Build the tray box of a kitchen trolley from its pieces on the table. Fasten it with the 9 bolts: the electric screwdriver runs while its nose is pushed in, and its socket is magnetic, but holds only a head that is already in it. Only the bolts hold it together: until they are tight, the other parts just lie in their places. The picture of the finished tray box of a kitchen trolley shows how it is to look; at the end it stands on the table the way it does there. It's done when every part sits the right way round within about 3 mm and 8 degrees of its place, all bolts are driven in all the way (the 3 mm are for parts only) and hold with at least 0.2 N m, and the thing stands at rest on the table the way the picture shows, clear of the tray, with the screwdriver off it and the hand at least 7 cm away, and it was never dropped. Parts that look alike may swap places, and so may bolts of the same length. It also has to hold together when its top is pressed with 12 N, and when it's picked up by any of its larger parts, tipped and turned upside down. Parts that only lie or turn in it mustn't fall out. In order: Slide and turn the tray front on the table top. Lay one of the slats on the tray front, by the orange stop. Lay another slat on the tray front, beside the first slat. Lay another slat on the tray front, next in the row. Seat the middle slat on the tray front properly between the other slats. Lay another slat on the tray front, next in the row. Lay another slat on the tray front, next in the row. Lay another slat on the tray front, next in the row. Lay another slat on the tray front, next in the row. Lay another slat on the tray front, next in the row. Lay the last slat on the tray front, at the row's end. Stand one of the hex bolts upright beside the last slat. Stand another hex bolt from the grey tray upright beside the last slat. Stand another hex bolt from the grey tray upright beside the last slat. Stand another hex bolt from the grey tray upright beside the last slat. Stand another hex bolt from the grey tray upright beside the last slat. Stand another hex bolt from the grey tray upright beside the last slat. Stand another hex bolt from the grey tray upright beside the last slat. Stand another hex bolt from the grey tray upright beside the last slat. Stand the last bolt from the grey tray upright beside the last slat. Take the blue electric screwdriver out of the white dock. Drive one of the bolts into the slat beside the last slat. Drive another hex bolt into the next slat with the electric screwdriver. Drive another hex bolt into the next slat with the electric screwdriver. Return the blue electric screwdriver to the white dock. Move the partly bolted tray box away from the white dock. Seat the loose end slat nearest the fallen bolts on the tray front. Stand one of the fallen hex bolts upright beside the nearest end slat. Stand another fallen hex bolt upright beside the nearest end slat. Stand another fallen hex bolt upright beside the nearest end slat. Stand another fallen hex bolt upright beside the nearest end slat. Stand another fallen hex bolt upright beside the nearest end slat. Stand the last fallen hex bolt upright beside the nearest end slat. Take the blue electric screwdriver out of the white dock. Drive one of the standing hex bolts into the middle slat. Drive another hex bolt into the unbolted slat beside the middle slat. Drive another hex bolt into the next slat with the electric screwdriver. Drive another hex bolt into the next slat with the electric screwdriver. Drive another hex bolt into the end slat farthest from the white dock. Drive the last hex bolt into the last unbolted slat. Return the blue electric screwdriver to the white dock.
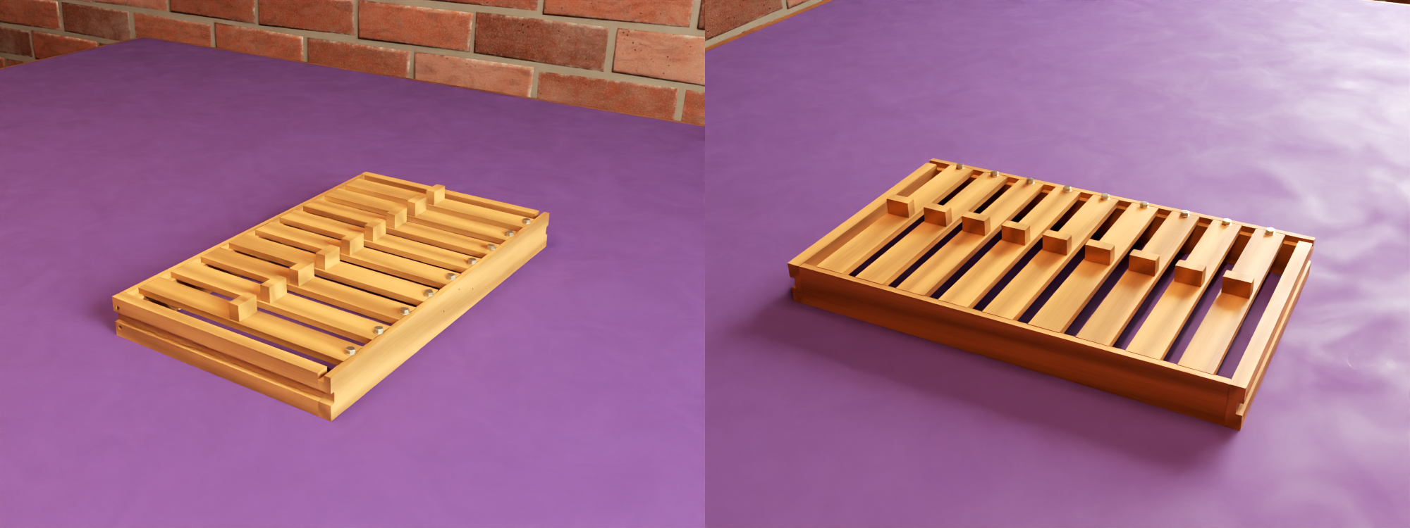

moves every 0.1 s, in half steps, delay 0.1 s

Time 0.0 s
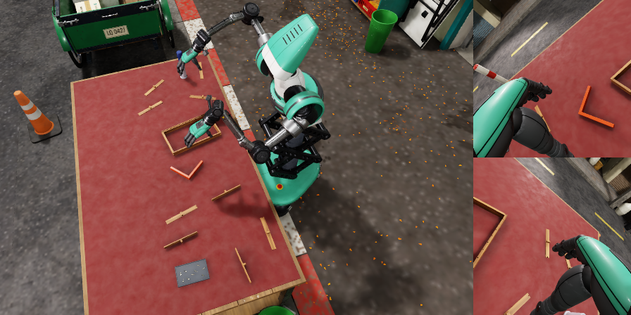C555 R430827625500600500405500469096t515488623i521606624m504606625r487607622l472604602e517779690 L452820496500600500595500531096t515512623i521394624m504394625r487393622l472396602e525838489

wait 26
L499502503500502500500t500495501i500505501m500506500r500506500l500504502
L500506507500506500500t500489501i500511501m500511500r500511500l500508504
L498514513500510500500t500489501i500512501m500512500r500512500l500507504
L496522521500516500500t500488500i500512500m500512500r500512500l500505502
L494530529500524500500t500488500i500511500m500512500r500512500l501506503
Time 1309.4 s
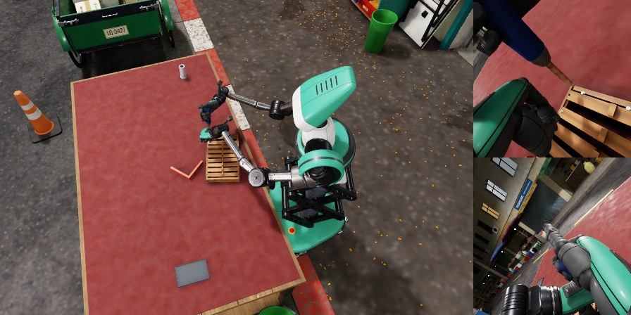C555 R461833540518495402402499482000t566595580i522549584m505544581r488542576l470551578e556862579 L458880538500600500583500444000t521456580i517453624m506457574r491460566l477461560e525841454

hold
hold
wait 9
R501498497 L501498497
R502498487 L499498487e492494482
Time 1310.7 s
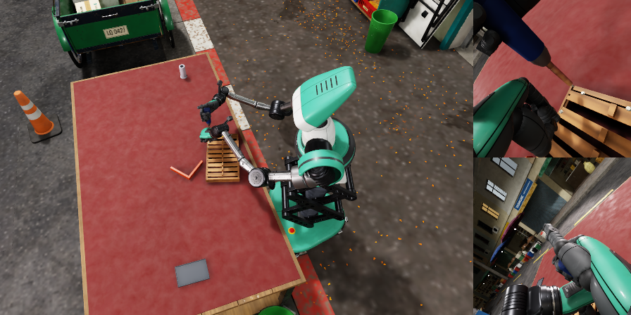C555 R461833540518495402402499482000t566595580i522549584m505544581r488542576l470551578e556862579 L458880538500600500583500444000t521456580i517453624m506457574r491460566l477461560e525841454

R500498472 L498498469e487492461
R498496448 L494498441
R496496429 L493500421
R496496417500500500500 L495502408
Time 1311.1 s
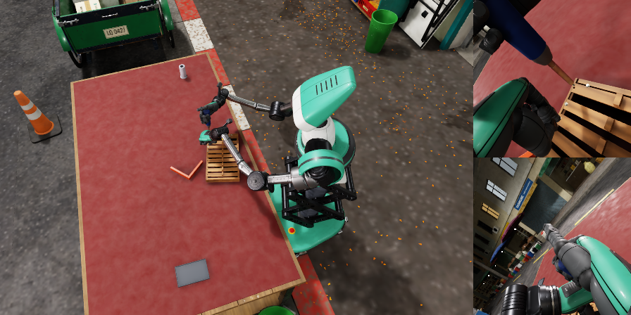C555 R461833534518495402402499482000t566595580i522549584m505544581r488542576l470551578e556863577 L457879531500600500583500444000t521456580i517453624m506457574r491460566l477461560e524840446

R496496412 L494500406
R496494412 L494500409
R496496417 L493500416
R497500430500500500500 L496500438
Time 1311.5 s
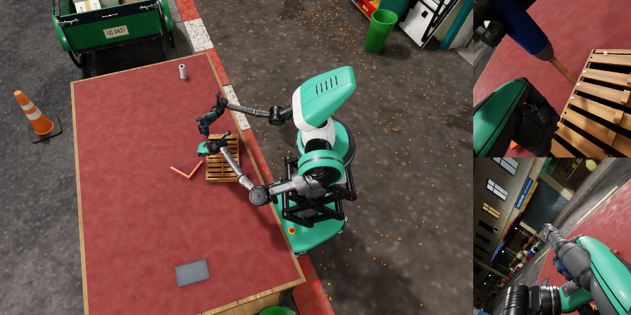C555 R459833515519495402402499481000t566595580i522549584m505544581r488542576l470551578e554865570 L456880511499600501583501444000t521456580i517453624m506457574r491460566l477461560e526844429

R499504450m500500495 L498498460
R498506473501500502500 L499498482499498498500
R501506490
R502502499r500500496
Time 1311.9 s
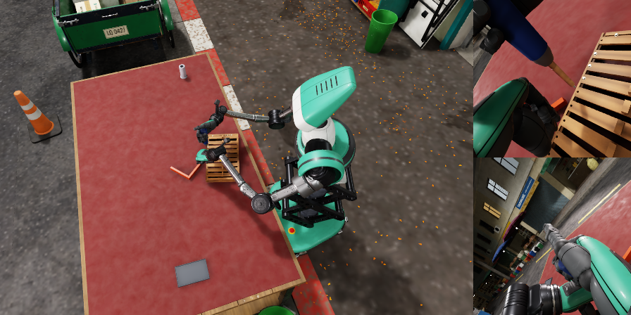C555 R459834504519494402402499481000t566595580i522549584m505544581r488542576l470551578e553866565 L455880501500600501583500444000t521456580i517453624m506457574r491460566l477461560e528845422

hold
hold
hold
hold
hold
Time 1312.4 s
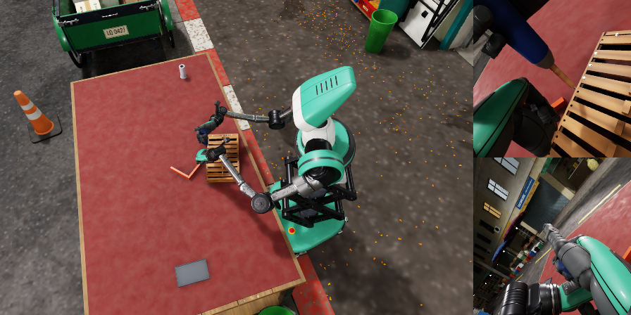C555 R459834504519494402402499481000t566595580i522549584m505544581r488542576l470551578e553866565 L455880501500600500583500444000t521456580i517453624m506457574r491460566l477461560e528844422

hold
hold
hold
hold
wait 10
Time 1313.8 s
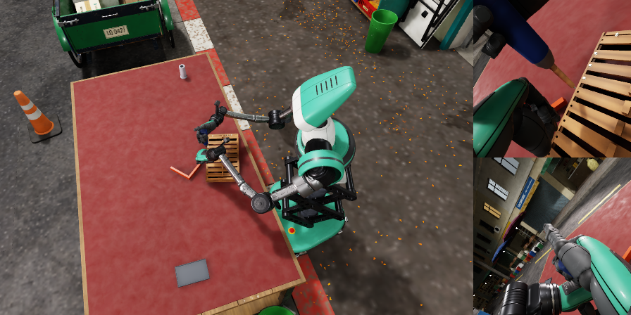C555 R459834504519494402402499481000t566595580i522549584m505544581r488542576l470551578e553866565 L455880501500600500583500444000t521456580i517453624m506457574r491460566l477461560e528844422

hold
R502500499
R503504498
R506508499
R506512499
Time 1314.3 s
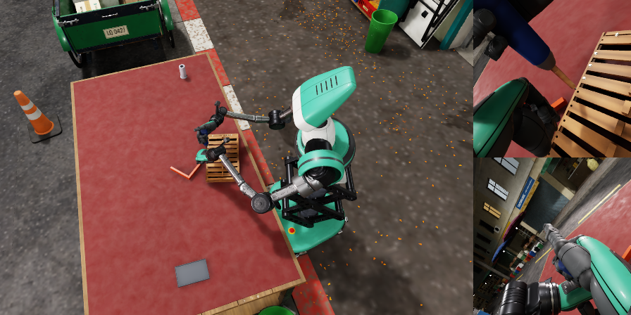C555 R459835504519494402402499481000t566595580i522549584m505544581r488542576l470551578e554866565 L455880501500600500583500444000t521456580i517453624m506457574r491460566l477461560e528844422

R506512499
R503510498
R502508499
hold
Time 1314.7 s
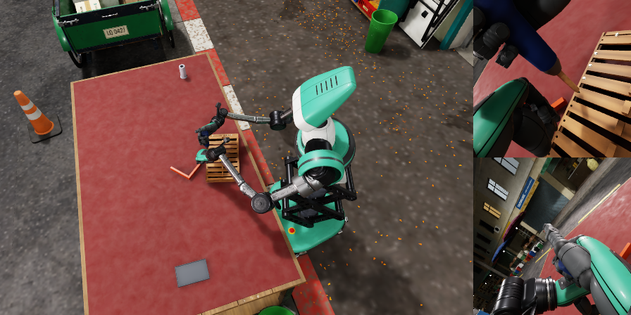C555 R460838503519494402402499481000t566595580i522549584m505544581r488542576l470551578e555867564 L455880501500600500583500444000t521456580i517453624m506457574r491460566l477461560e528844422

hold
hold
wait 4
R500498500
R500494500
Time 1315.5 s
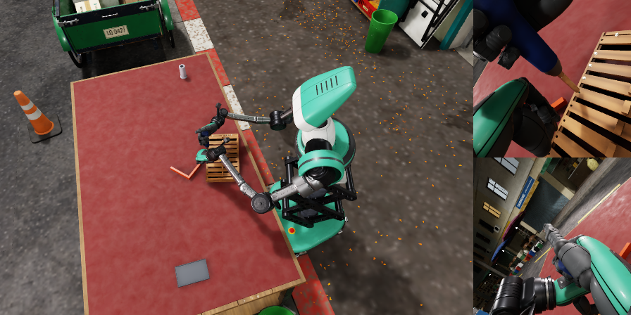C555 R460838503519495402402498481000t566595580i522549584m505544581r488542576l470551578e555867564 L455880501500600500583500444000t521456580i517453624m506457574r491460566l477461560e528844422

R498494501
R494494501
R494496501
hold
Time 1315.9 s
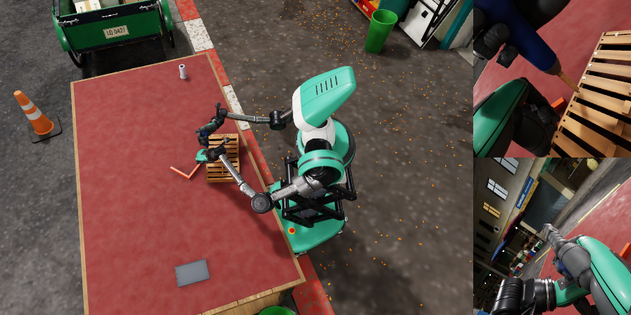C555 R459838504519494402402499481000t566595580i522549584m505544581r488542576l470551578e555867564 L455880501500600500583500444000t521456580i517453624m506457574r491460566l477461560e528845422

hold
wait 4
R500500500
R499504498
hold
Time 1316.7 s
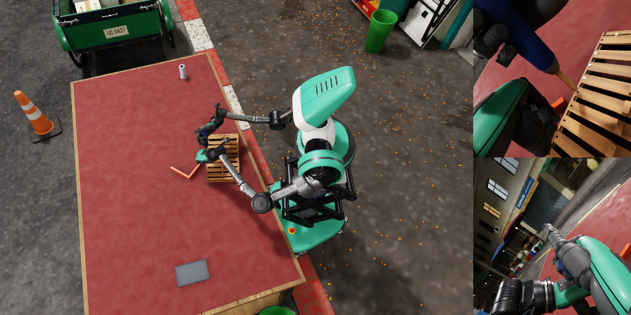C555 R459838504519494402402499481000t566595580i522549584m505544581r488542576l470551578e554867564 L455880501500600500583500444000t521456580i517453624m506457574r491460566l477461560e528844422

R502500499
hold
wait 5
R500500500
R500502500
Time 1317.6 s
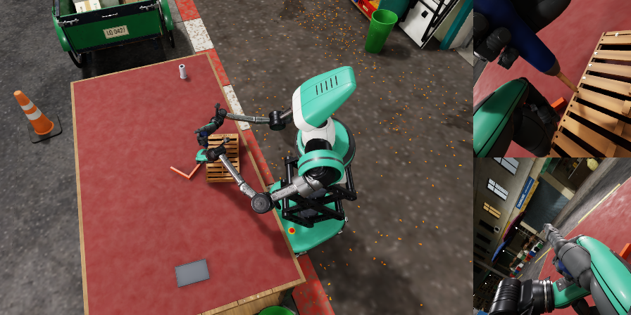C555 R459839503519494402402499481000t566595580i522549584m505544581r488542576l470551578e554867564 L455880501500600500583500444000t521456580i517453624m506457574r491460566l477461560e528844422

R503502501
hold
hold
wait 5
R500500500
